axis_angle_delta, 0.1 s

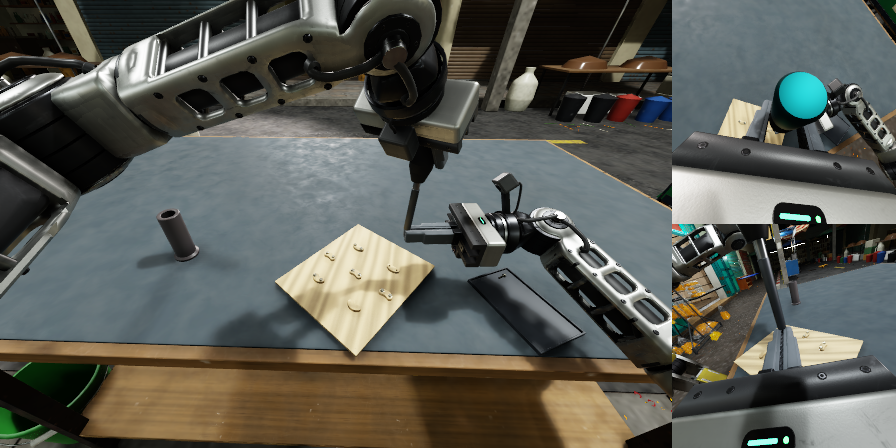R 461 -106 110, 0 100 -6, 100 0 0, 2. L 467 -101 246, 58 -41 -71, -57 -82 0, 34. Base. Camera 127 4 381, 79 4 -61, 5 -100 0

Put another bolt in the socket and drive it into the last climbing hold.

right position: 0.0 0.1 0.0; rotation: 0.86 -0.15 -0.48 0.1; gripper: 0.5
left position: 0.0 0.0 0.1; rotation: -0.80 0.60 -0.05 0.3; gripper: 0.0
base: 0.0 0.0 0.0
